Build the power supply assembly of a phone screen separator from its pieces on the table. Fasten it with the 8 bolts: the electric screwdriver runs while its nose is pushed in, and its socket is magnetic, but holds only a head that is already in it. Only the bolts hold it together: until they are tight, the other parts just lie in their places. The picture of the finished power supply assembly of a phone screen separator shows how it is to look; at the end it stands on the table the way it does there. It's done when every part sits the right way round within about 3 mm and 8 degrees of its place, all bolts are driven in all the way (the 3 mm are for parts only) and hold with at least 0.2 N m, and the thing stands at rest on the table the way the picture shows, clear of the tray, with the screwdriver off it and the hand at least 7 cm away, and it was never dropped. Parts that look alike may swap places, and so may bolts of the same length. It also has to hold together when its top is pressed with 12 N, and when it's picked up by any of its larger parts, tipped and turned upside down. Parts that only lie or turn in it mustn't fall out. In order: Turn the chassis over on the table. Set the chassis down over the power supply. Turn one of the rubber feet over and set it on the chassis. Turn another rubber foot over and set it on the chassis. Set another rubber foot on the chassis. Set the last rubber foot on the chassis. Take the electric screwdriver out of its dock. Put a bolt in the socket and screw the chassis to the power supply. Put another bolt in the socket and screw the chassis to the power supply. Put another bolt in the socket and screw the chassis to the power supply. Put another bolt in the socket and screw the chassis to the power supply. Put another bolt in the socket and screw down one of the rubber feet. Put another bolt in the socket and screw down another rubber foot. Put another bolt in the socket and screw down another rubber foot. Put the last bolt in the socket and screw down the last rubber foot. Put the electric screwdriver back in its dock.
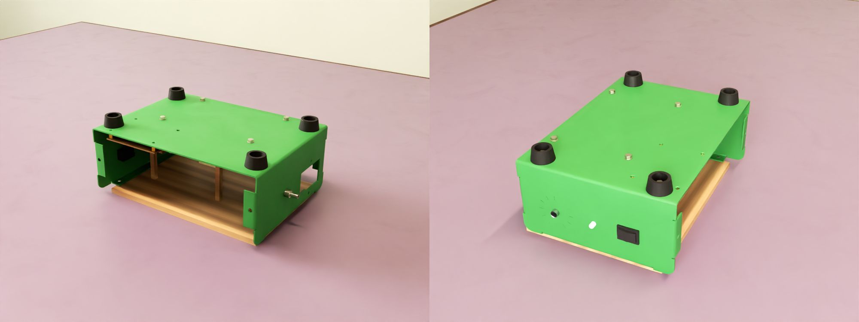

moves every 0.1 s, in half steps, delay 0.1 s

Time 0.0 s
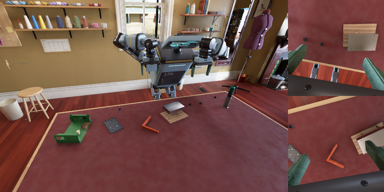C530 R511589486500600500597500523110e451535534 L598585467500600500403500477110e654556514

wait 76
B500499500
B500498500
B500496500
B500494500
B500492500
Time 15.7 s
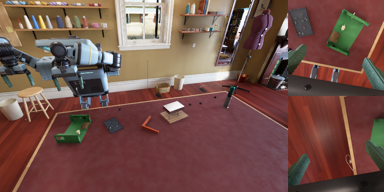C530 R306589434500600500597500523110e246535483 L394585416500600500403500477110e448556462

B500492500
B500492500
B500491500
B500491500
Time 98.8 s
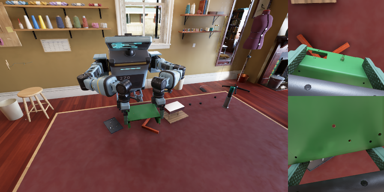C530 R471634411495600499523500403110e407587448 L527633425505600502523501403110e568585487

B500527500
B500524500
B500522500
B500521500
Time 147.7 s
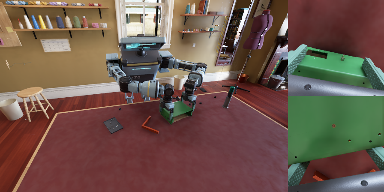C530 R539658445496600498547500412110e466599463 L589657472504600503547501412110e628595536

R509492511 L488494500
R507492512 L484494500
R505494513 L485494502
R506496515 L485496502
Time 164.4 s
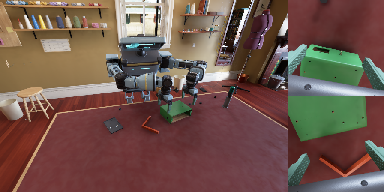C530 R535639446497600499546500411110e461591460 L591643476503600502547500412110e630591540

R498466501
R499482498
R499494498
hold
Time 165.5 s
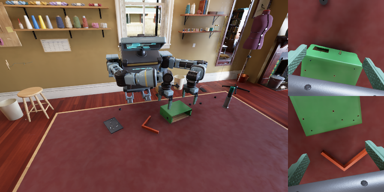C530 R537632446497600499546500411110e464586461 L593642476503600502547501411110e633591541

B499525500
B499530500
B499533499
B499534499
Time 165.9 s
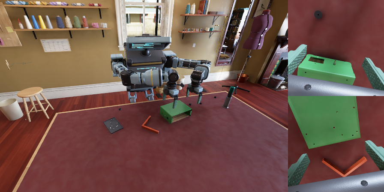C530 R546632449497600499546500411110e473586463 L602642479503600502547501411110e642591543

B499534500
B499533500
B499532500
B499530500
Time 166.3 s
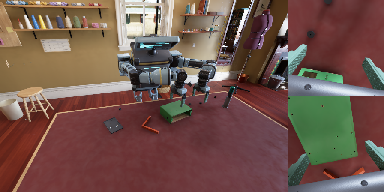C530 R561632453497600499546500411110e487586467 L617642483503600502546501411110e656591547

B499526500
B499520499
B500514499
B500508500
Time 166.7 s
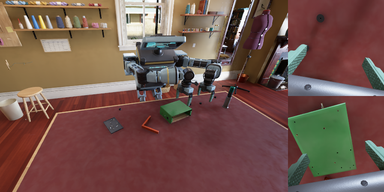C530 R573632456497600499546500411110e500586470 L629642486503600502546501411110e669591550

hold
hold
hold
hold
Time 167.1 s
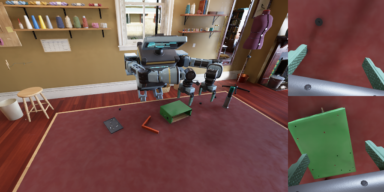C530 R574632456497600499546500411110e500586471 L630642486503600502546501411110e669591550

hold
hold
hold
hold
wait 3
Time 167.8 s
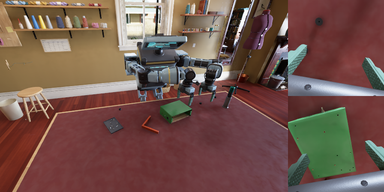C530 R574632456497600499546500411110e500586470 L630642486503600502546501411110e669591550

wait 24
L499504503500500500460
L500510509500500500460
L503520519500500500460
L506532531499500503460
L509544541499500503460
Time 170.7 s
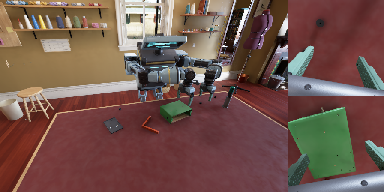C530 R574632456497600499546500411110e500586470 L630645489503600502546501411070e670592554

L512554551499500503473
L510556552
L506550545499500503500
L505540534
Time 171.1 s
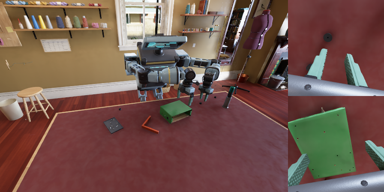C530 R574632456497600499546500411110e500586470 L632656498501600502546501411036e672594563

L506528524498500501500
L504516516
hold
hold
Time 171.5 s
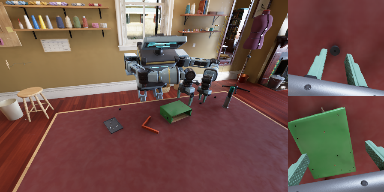C530 R574632456497600499546500411110e500586470 L633662504500600501546500411036e673595569

hold
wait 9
L500502500
L500506500
L498510501
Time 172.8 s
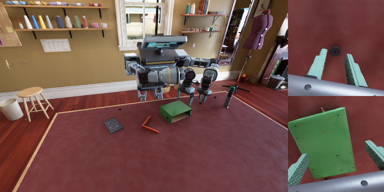C530 R574632456497600499546500411110e500586470 L633662504500600501546501411036e673595569

L496516502
L496520502
L498518501
L499514498
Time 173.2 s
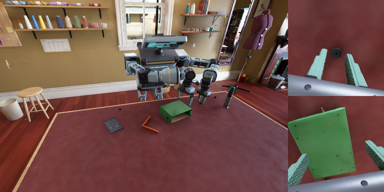C530 R574632456497600499546500411110e500586470 L633666505500600501546501411036e673596568

L499510498
L500506500
hold
hold
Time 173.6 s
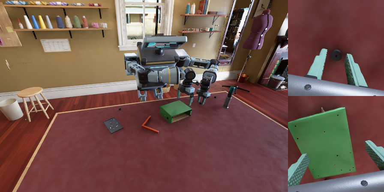C530 R574632456497600499546500411110e500586470 L633668504500600501546501411036e673597568

L500498500500500500481
hold
L500500500
hold
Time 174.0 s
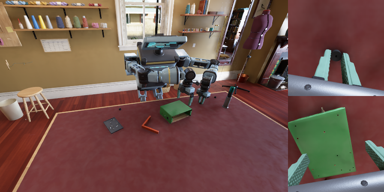C530 R574632456497600499546500411110e500586470 L633668504500600501546501411020e673597568

hold
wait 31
R498498501501498497460 L500498500
R492496502502494492460 L500490500
R484492504502486483460 L496476497499500503500
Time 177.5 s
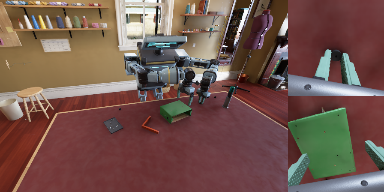C530 R573632457500600499548500412095e498586470 L633667504500600501546501411020e673596568

R474484507504476470460 L488462495499502507500
R465478510506468460460 L475452491498502513500
R458472514503462452468 L458446482495504523500
R452468517500458445500 L441442476492506532500
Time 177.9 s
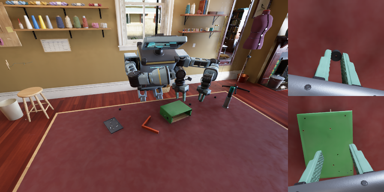C530 R566627459527596505564485425037e477592464 L627657502490599498544503410020e673594569

R452466517495458441500 L425440471490508540500e499488489
R451466515490460441500 L414440468488508545500
R450464514486464441500 L414440468488508548500
R448464513483466441500 L415440469487508551500
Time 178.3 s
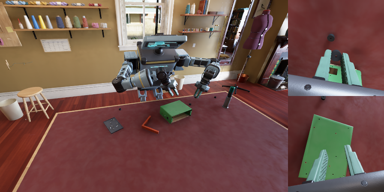C530 R557620462560579511571454446034e455601466 L612645496463592493538508408020e673593567

R449462515481468440500 L417438466486506549500
R449462515478472439500 L419436465485506547500
R445460512475476438500 L418434463483506548500e496508472
R447460511472482438500 L417434466483506548500
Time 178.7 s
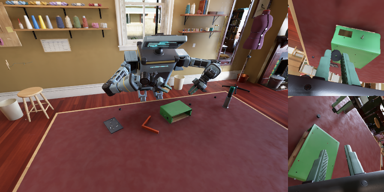C530 R544611465589543517546415474034e428618480 L591630488428568486529510405020e672595561

R449460512472486438500 L417434466483506548500
R458460512474490444500 L418434467482504546500
R477472513479494457500 L421436468482502546500
R498478513484496468500 L421436468480502547500
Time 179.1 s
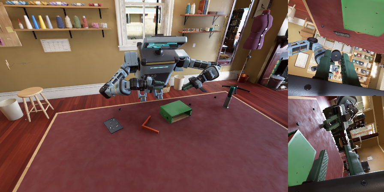C530 R535603468597511519513401494034e421629490 L575617481411542482523507403020e670599555

R516488509492498482500 L422438470482502546500
R524494507498500492500 L423444472485502540500e467548448
R523498505 L429456475488500532500
R515500503 L438470479490500524500
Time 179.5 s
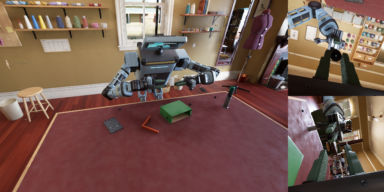C530 R539600470598501520501400499034e425635493 L556603474402506480520501402020e662611541

L451486486495500512500
L461494492498500505500
R500500500 L475498496
L486500499
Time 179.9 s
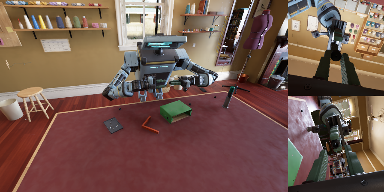C530 R539601470598501520501400499034e425635493 L548601472402500480520500402020e657615534

hold
hold
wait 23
R503500501
R508500502
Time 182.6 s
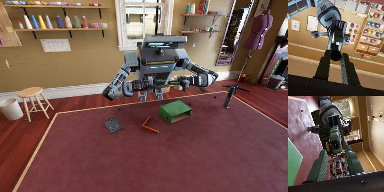C530 R540601470598501520501400499034e425635492 L547601472402500480520500402020e657615534

R514500504
R519500506
R522500506
R522502506
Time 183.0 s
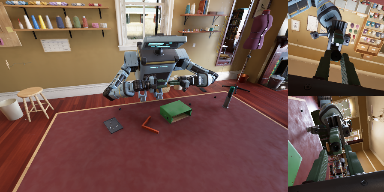C530 R543601471598501520501400499034e428636491 L547601472402500480520500402020e657615534

R516502505
R512500505
R508500502
R504500500
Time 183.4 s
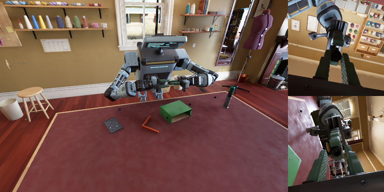C530 R546601472598501520501400499034e430636490 L547601472402500480520500402020e657615534

hold
hold
R500500500500500500482
hold
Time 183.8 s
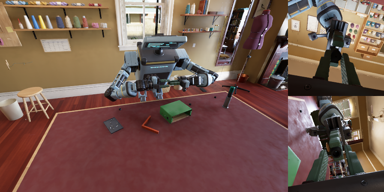C530 R547601472598501520501400499033e430636490 L547601472402500480520500402020e657615534

hold
hold
hold
R500500500500500500496
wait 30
L500500500500500500516
hold
hold
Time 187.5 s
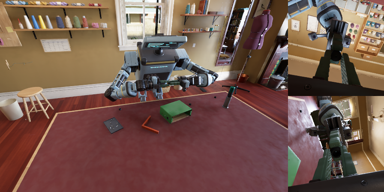C530 R547601472598501520501400499019e430636490 L547601472402500480520500402020e657615534

hold
hold
L504500500
L512500500
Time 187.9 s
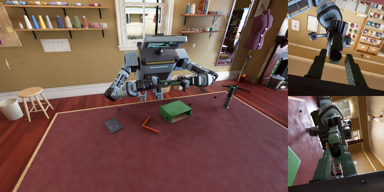C530 R547601472598501520501400499019e430636490 L547601472402500480520500402036e657615534

R497500499 L523500505
R497502499 L540502510
R495506498497500504500 L558502514
R498512501498500513500 L571502518e530494554
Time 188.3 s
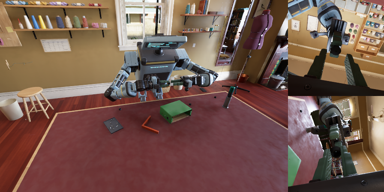C530 R546601472598501520501400499019e430636490 L554601473402500480520500402036e659615538

R510524506496498525500 L586500519
R525538509492498539500 L596498520
R541552512489500554500 L601498522
R551562513487500567500 L600498520
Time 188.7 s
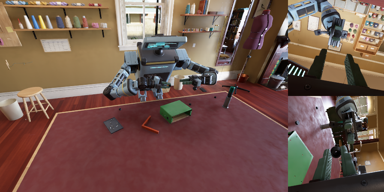C530 R550608473595524520524403504019e430630485 L573601478402500480520500402036e666613552

R553566514485502572500 L588498518
R553566514485502572500 L571500513e513474541
R550566516485500572500 L549502510
R548566517485500572500 L529502507
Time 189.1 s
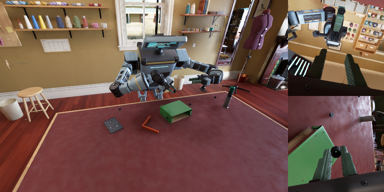C530 R563625477564576514575435514019e455609467 L592601482402500480520500402036e670608565

R547562515485500572500 L513502502
R544556514485500568500
R539546513485500561500
R531536510489500550500
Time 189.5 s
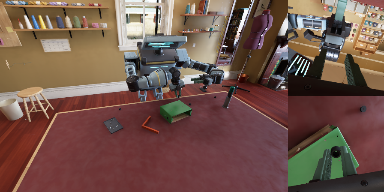C530 R573637480518598504596482519019e487596467 L594601482402500480520500402036e670607566

R520522507492500534500
R510514506495500521500
R504506503
hold
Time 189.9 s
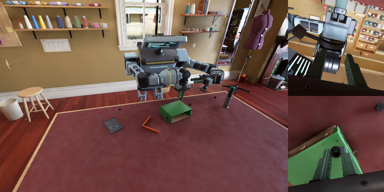C530 R576641481499600500598501519019e500593470 L593601482402500480520500402036e670607566

hold
hold
hold
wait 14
R501504502
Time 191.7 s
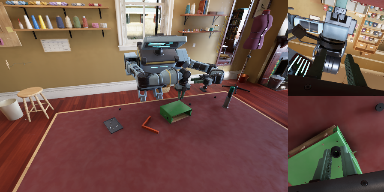C530 R576641481500600500598500519019e499593470 L593601482402500480520500402036e670607566

R502510504
R503516505
R503522510
R503526510
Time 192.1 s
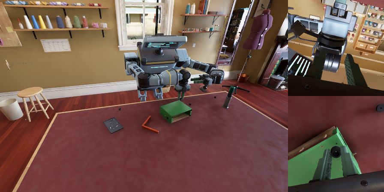C530 R576643482500600500598500519019e500594471 L593601482402500480520500402036e670607566

R502524508
R502516504
R501510502
hold
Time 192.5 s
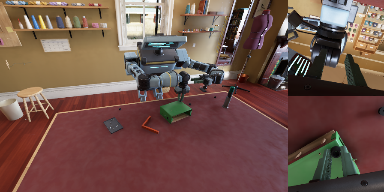C530 R576648483500600500598500519019e500597471 L593601482402500480520500402036e670607566

R500504500
hold
hold
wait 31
R500500500500500500515
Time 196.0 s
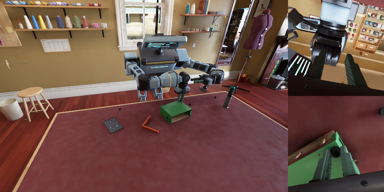C530 R576648483500600500598500519019e500597471 L593601482402500480520500402036e670607566

R500500500500500500513
hold
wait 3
R500498500
R500492500
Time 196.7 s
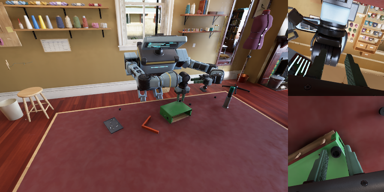C530 R576648483500600500598500519032e500597471 L593601482402500480520500402036e670607566

R497484499 L500502500499500498500
R492474498 L501510502501500493500
R482466496 L503524505503500485500
R466462492 L505544509507500471500
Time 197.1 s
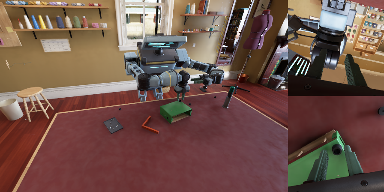C530 R575644483500600500598500519032e498595470 L594603482402504480520500402036e671606566

R450464489 L508562514508500457500
R442470486 L511580519512500443500
R443478488 L514592525514500435500
R458486491 L517598527514500431500
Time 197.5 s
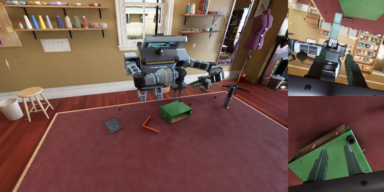C530 R566637481500600500598500519032e490592467 L595615485407533482519500402036e672602568

R474492494 L523600529514500431500
R487496498 L525598529514500431500
L528596530514500431500
L529592527512500431500
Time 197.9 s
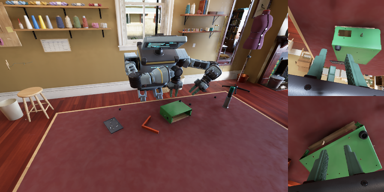C530 R559635480500600500598500519032e484591465 L600639492441580489520501402036e671601564

L528590526512500431500e489514447
L526576522512500439500
L523560517510500449500
L517542514508500464500
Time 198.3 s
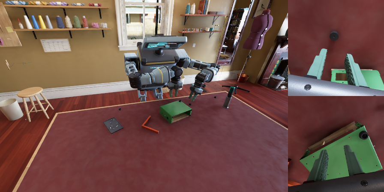C530 R559635480500600500598500519032e484592465 L605656497480598497520501402036e669604555

L509526511505500477500
L503512505502500487500
hold
L500500500
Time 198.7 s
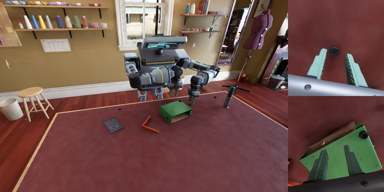C530 R559635479500600500598500519032e484592465 L608662499500600501520500402036e667607549

hold
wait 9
L498506501
L496512502
L495518503
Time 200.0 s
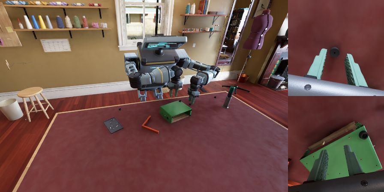C530 R559635480500600500598500519032e484592465 L608663500500600501520501402036e667607549

L495520503
L496520502
L498516501
L500510500
